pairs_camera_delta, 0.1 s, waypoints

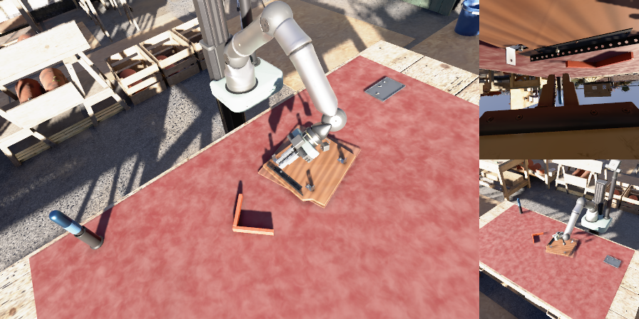R 145 12 912, -71 63 32, 35 70 -62, 10. Base. Camera 808, -15 -62 -77

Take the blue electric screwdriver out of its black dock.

position x=-9 y=-44 z=-48 rotation rx=-0.2 ry=+0.5 rz=-0.1 | base forward=+0 left=+0 turn_left=+0.0
